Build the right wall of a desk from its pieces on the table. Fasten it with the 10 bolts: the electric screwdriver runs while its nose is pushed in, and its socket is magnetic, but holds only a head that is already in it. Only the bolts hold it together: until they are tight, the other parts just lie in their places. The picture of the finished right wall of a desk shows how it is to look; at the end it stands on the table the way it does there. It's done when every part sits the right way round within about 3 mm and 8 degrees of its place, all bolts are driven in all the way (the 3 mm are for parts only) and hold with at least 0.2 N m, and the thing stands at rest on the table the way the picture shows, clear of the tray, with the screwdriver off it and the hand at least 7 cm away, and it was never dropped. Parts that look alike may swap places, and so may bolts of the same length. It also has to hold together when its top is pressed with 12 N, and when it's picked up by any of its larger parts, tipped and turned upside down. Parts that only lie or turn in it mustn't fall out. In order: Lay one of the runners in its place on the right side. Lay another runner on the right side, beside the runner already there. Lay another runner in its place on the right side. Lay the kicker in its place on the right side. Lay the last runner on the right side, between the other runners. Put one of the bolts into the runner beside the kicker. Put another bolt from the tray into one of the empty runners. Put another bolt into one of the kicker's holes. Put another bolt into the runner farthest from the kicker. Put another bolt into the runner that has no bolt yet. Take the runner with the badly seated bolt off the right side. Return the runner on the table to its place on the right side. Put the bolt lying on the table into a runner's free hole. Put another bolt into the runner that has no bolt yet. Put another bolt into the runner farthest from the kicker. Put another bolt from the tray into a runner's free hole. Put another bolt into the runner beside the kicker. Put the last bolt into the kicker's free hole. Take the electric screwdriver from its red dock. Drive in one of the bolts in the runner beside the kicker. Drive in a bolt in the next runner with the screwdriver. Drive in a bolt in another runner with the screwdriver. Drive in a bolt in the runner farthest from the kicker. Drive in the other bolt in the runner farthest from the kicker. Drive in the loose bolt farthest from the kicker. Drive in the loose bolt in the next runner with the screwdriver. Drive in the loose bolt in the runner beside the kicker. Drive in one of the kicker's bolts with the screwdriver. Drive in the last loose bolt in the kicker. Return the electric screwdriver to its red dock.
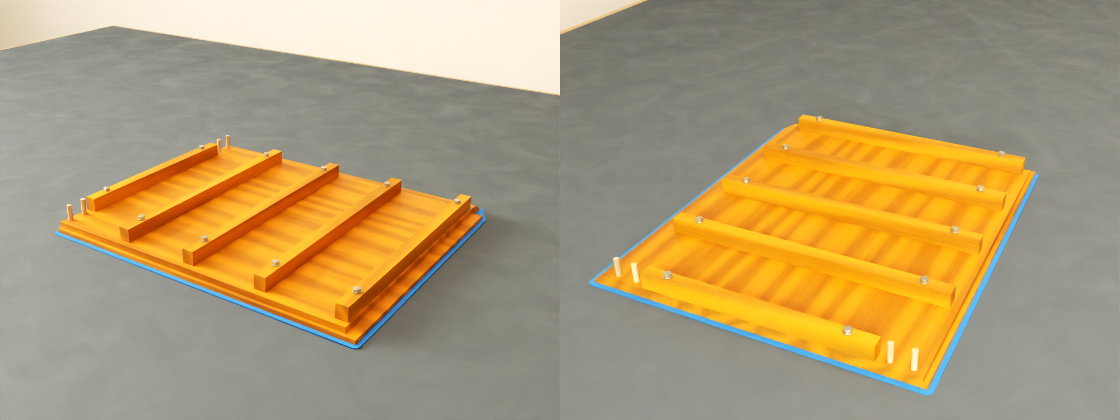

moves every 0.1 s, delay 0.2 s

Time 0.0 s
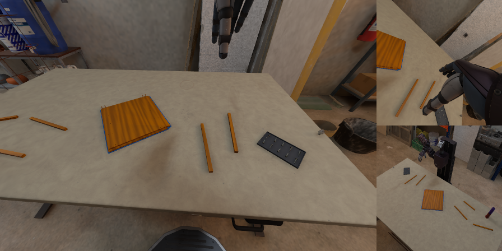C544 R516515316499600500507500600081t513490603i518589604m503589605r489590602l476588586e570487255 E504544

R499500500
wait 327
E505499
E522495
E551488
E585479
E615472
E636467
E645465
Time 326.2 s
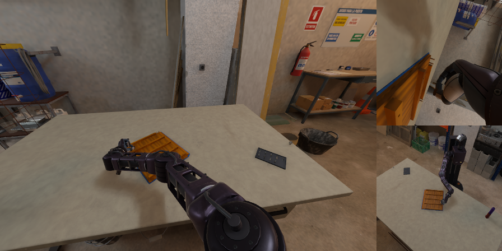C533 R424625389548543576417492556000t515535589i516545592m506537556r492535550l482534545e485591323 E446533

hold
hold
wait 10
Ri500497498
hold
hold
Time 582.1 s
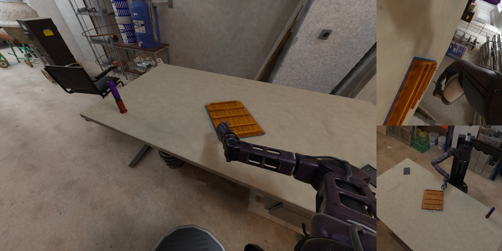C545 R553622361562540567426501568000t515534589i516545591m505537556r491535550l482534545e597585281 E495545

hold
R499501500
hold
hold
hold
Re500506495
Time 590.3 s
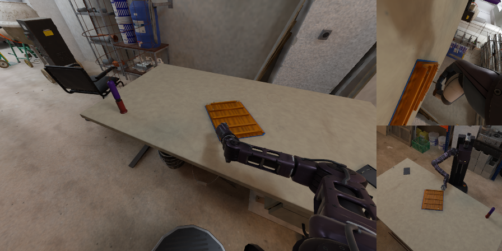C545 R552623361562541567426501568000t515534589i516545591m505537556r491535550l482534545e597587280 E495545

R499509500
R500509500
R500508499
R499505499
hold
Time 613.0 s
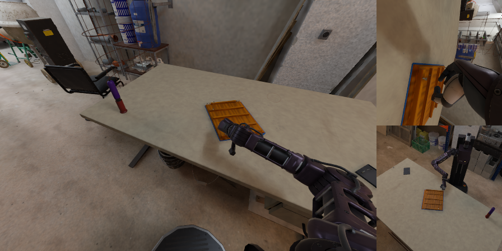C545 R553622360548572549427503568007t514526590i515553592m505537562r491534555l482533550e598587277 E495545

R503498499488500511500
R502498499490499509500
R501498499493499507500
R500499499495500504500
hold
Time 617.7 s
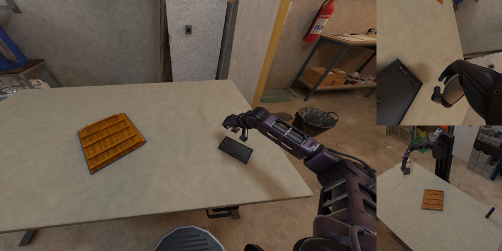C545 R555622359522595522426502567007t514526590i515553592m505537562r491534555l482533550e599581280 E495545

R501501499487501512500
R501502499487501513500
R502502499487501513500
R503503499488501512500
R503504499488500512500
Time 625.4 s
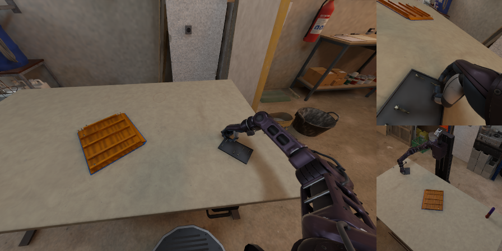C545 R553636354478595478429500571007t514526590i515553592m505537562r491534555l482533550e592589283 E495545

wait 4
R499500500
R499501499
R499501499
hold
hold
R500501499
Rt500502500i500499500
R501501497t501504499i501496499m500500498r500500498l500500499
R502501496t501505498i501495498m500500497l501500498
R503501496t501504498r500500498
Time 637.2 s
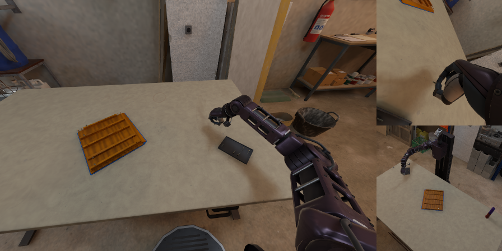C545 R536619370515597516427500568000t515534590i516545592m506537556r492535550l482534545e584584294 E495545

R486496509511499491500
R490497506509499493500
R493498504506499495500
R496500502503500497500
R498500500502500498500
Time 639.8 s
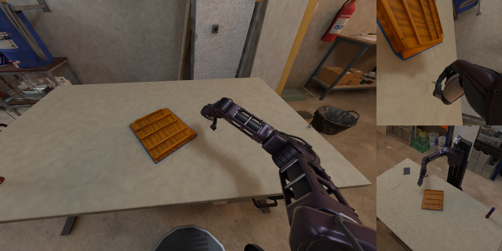C545 R530618376531588535425500566000t515534590i516545592m506537556r492535550l482534545e577585297 E495545

B497528501
B499518501
hold
hold
hold
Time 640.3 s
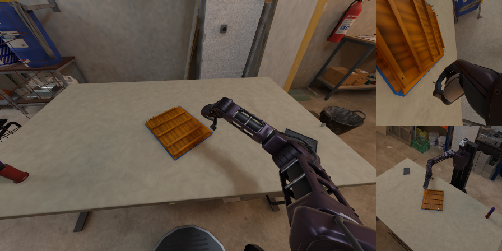C545 R531618376531588535425500566000t515534590i516545592m506537556r492535550l482534545e580585297 E495545

hold
hold
hold
hold
hold
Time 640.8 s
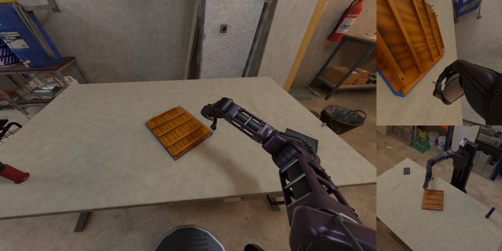C545 R530618376531588535425500566000t515534590i516545592m506537556r492535550l482534545e579585297 E495545

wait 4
R497500501501500499500
R495500503503500497500
R490500505506499495500
R484501507509499492500
R480501510511499490500
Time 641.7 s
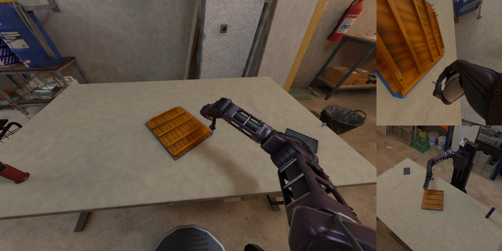C546 R529618377533586538425500566000t515534590i516545592m506537556r492535550l482534545e577586298 E495545

R477501513513499488500
R476501514514498487500
R475502513515498487500
R473503513515498488500
R472504514515497488500
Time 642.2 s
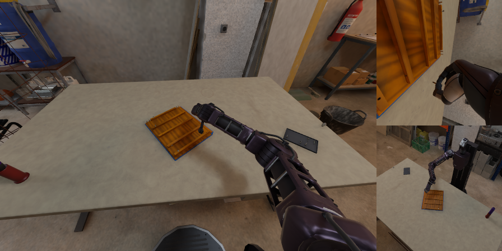C546 R519618385548568556423502564000t515534590i516545592m506537556r492535550l482534545e564589302 E495545

R476505513513498490500
R480506511511498492500
R486506507508498494500
R492505503504499496500
hold
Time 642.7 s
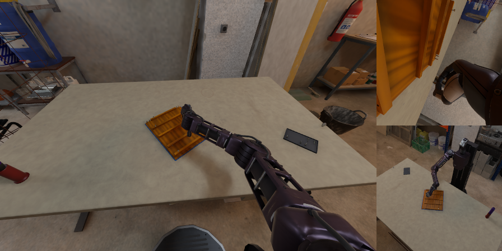C546 R507620393556543571421502562000t515534590i516545592m506537556r492535550l482534545e550593304 E495545

R499501499501500500500
R499500499
hold
hold
hold
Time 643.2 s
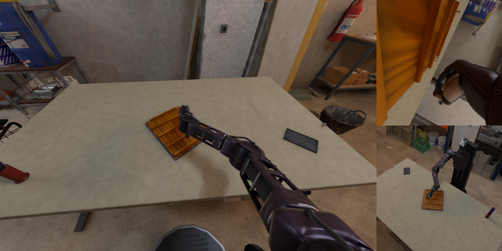C546 R506621393557540572421501561000t515534590i516545592m506537556r492535550l482534545e549593303 E495545

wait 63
Rt501502499
hold
hold
Rt501503498
hold
R499500499500500501500
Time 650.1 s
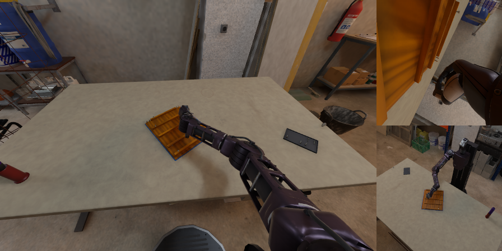C546 R506621393557540572421501561000t515534590i516544592m506537556r492535550l482534545e549593303 E495545

R499502498500500503500
R499503498500500505500
R499503498501500504500
R499501498501500503500
hold
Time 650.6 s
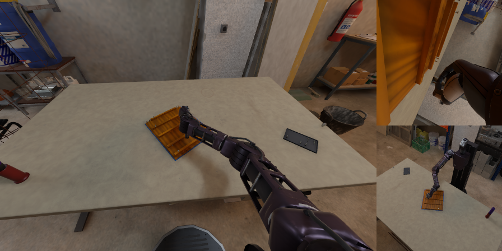C546 R505623393555543572421498561000t515534590i516544592m506537556r492535550l482534545e549594303 E495545

hold
hold
hold
Re498504497
hold
R499500499
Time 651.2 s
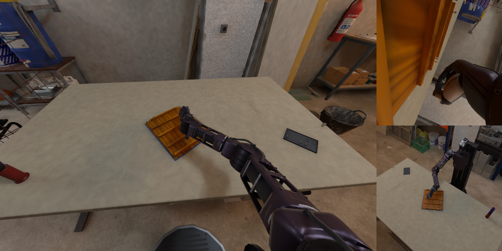C546 R505623393554543572421496561000t515534590i516544592m506537556r492535550l482534545e549596302 E495545

hold
hold
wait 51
Rt500503499
hold
hold
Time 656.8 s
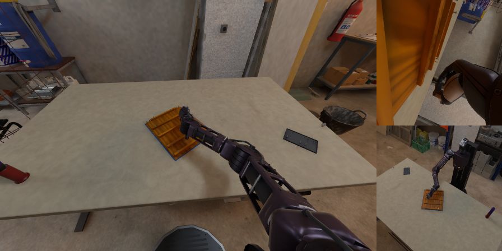C546 R505623393554544572421496561000t515534590i516544592m506537556r492535550l482534545e549596302 E495545

Rt500503498
hold
hold
hold
hold
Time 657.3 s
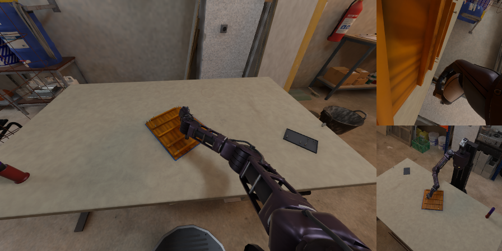C546 R505623393554544572421496561000t515534590i516545592m506537556r492535550l482534545e549596302 E495545

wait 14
R499502499500500499500
R499507499500500498500
R499509499500500497500
R499508499i500497498
R499506498499500498500
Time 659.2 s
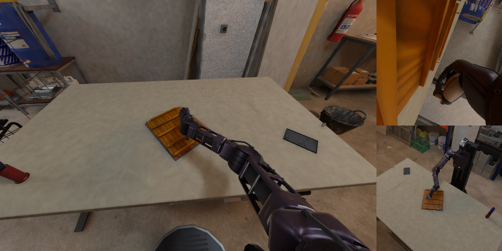C546 R505626393555542572421498561000t515534590i516545592m506537556r492535550l482534545e548597301 E495545

R499504498
hold
hold
hold
hold
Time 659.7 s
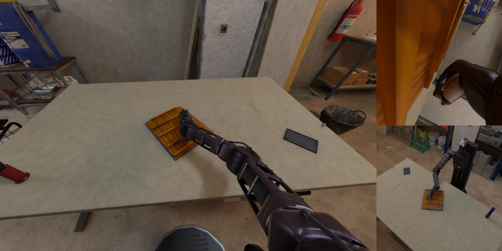C546 R505628393556542572421500561000t515534590i516545592m506537556r492535550l482534545e547597301 E495545

Re496509495
hold
hold
hold
hold
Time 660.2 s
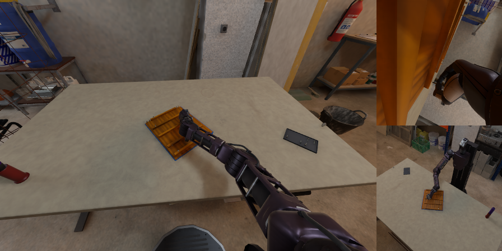C546 R505628393556542572421500561000t515534590i516545592m506537556r492535550l482534545e546599300 E495545

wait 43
R499500499
R499501499
R499501499
R499501499
hold
R499500499t500502499i500498499
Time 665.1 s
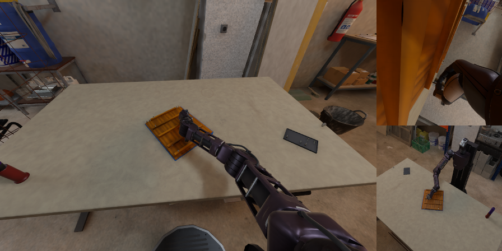C546 R505629393556542572421500561000t515534590i516545592m506537556r492535550l482534545e546600300 E495545

R499500499t500501500i500499500
Rt500498500i500502500
R500500499t500496500i499504500
Rt500493500i499508500m500500501r500500501l500500501
Rm500500504r500499503l500499503
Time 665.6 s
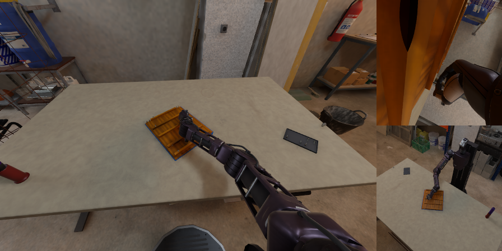C546 R505629393556542572421500561000t515533590i516546592m506537556r492535550l482534545e545600300 E495545

Rm500500505r500499504l500499504
Rt500498500m500500505r500499504
Rr500499503l500499502
hold
Rl500500501
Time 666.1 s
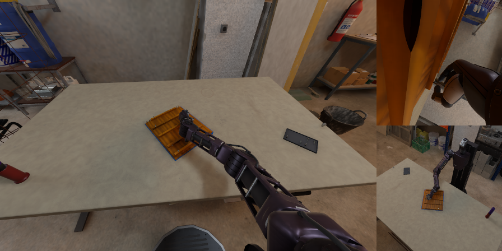C546 R505629393556542572421500561006t514527590i515553592m506537561r492534554l482533549e545600300 E495545

hold
hold
Re490515489
hold
hold
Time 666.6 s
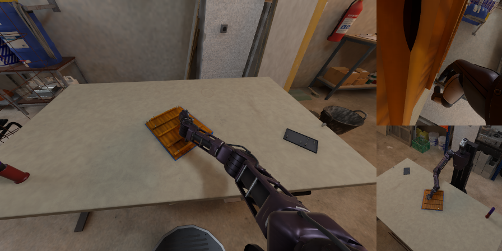C546 R505629393555542572421499561006t514526590i515553592m506537562r492534555l482533550e544602298 E495545

hold
hold
hold
hold
hold
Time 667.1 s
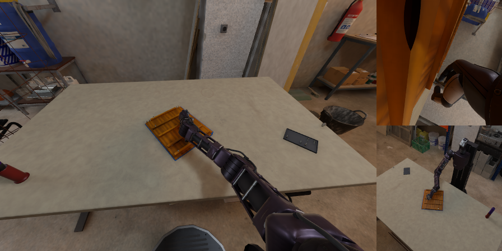C546 R505629393556542572421500561006t514526590i515553592m506537562r492534555l482533550e543603297 E495545

hold
hold
hold
hold
hold
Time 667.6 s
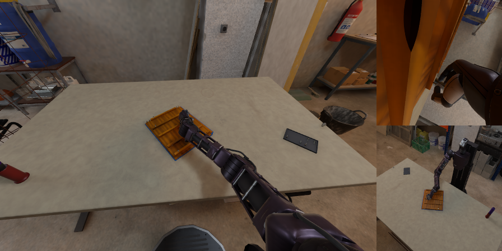C546 R505629393556542572421500561006t514526590i515553592m506537562r492534555l482533550e543604297 E495545

hold
hold
hold
hold
hold
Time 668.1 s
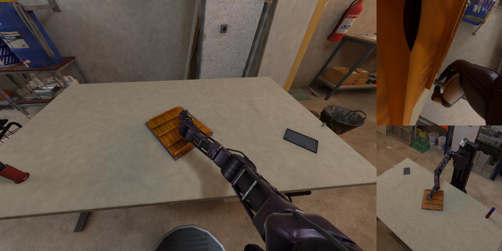C546 R505629393556542572421500561006t514526590i515553592m506537562r492534555l482533550e543604297 E495545

hold
hold
hold
hold
hold
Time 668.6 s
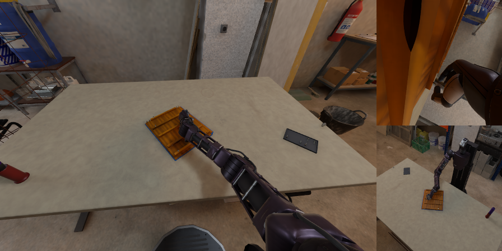C546 R505629393556542572421500561006t514526590i515553592m506537562r492534555l482533550e543604297 E495545

hold
hold
hold
hold
hold
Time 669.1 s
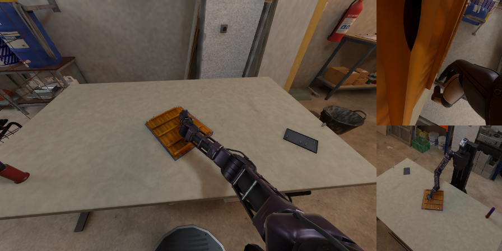C546 R505629393556542572421500561006t514526590i515553592m506537562r492534555l482533550e543604297 E495545

hold
hold
hold
hold
hold
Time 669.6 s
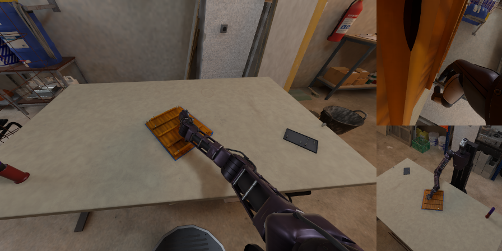C546 R505629393556542572421500561006t514526590i515553592m506537562r492534555l482533550e543604297 E495545

hold
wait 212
R499498499
R499493499
R499488499
R499484500
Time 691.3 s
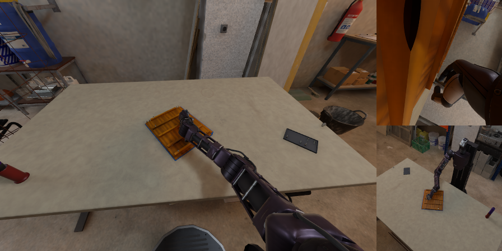C546 R505629393556542572421500561006t514526590i515553592m506537562r492534555l482533550e543603297 E495545

R500483500
R499486499
R499490499
R499494499
hold
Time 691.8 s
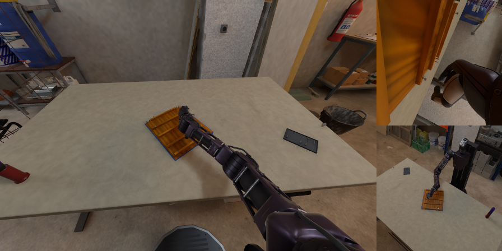C546 R505621393556542572421500561006t514526590i515553592m506537562r492534555l482533550e545601298 E495545

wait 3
Rt500499502i500502503m499500502
Rt500492509i499511510m499501514r500499507l501499502
Rt500478514i500525513m498513531r499501525l501499517
Rt499470511i501529509m498540539r498525544l498513536
Rt499472505i504523503m499549529r497549540l494543537
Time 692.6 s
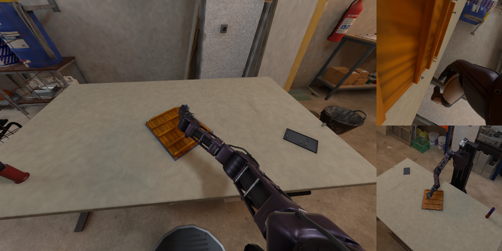C546 R505620393556542572421500561013t514522596i514559599m505536570r492533559l482532551e545601299 E495545

Rt499483500m500536513r499549523l492552521
Rt499491499i502506499m500518501r500532504l494542501
Rm500508499r500515498l500519494
Rm500506500r500509498l501508496
R499499498t500502500i500499500m500501500r500503499l501503498
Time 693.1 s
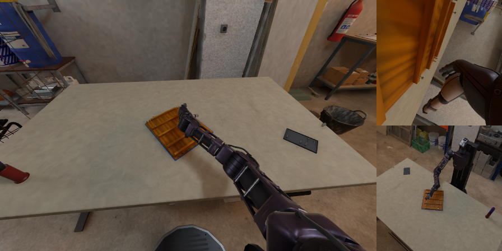C546 R505620393556542572421500561081t513490604i517588605m503585605r490583603l475583589e545601299 E495545

R498499495498500501500t500502501l500502499
R496498492496501503500t500508501i500495501m500495500r500495500l500497502
R494497488494502505500i500497500m500495500r500495500l500498501
R492497483491502507500t500513500i500492499m500488500r500488500l500493503
R490496478489503509500t500511500m500488500r500488500l500492503
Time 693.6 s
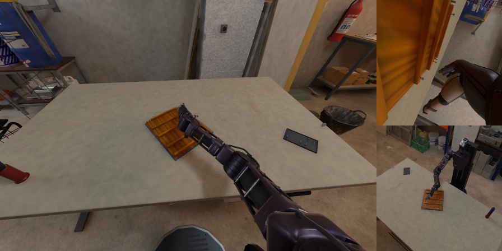C546 R504620391555547569422500562077t513494604i517582606m503586605r490585602l477585587e545602298 E495545

R488495476487504510500t500511500m500488500r500488500l500494503
R487496475487504511500t500508500i501493499m500488500r500489500l500489502
R487497475487504512500t500507500i501488500m500489500r500494500e497501499
R487497474487504512500t500506500m500495500r500495500e501496503
R486496474487504512500i500495500m500496500r500496500l500495500e505492506
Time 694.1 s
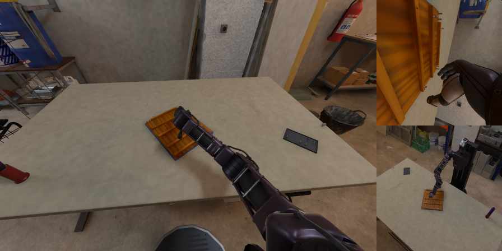C545 R498619378547570554425499567048t513510604i518572605m503568605r490568602l477573592e544603297 E495545

R486497475487503512500t500503500i500497500l500496500e507491507
R486498475486503513500t500504500i499497500e509488508
R486499476487504513500t501518496i499489498m500495499e513484510
R487500476487504512500t502530491i499483496m500491498e513484509
R487501475487504513500t499497500i500503500m500501500e511489506
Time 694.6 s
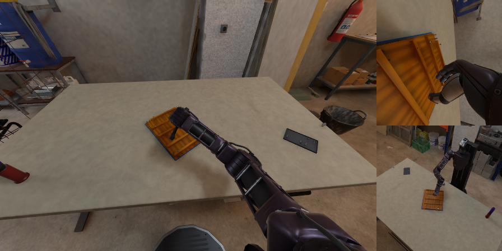C545 R490619364531589532430499571034t513516604i518562605m503563605r490564602l477565592e548598301 E495545

R486502475487504514500e510493503
R488504475488503513500e510497500
R489506477489503512500e509500499
R490508480491503510500e508500499
R492507485494502508500e507498500
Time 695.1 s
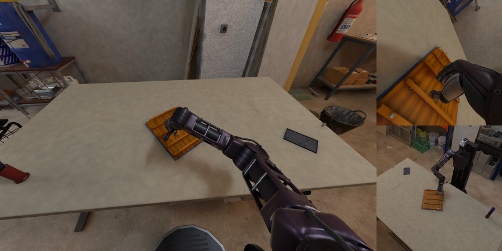C545 R482621350510599509435500576032t512518604i517562605m503562605r490564602l476565592e554595302 E495545

R495505491496501505500
R498504494e504497500
R499502497499500501500
hold
hold
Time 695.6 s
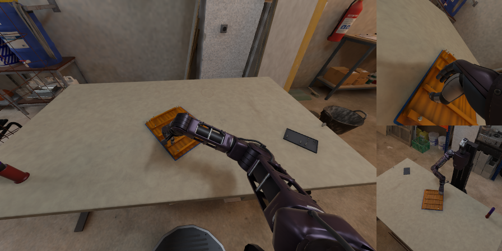C545 R479624344500600501437500578034t512516604i517563605m503563605r490564602l476565592e556594302 E495545

hold
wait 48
R499501498
R499503498e501498501
R499505498
R499505499e502498501
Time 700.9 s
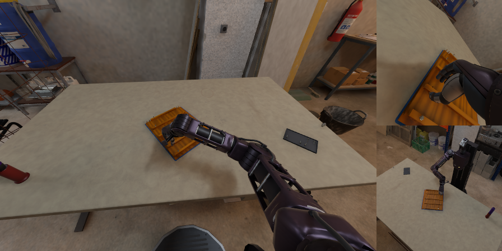C545 R479625344499600500437499578034t512516604i517563605m503563605r490564602l476565592e557594302 E495545

R499505499
R499505499
R500506499e501499500
R499505499
R499505499
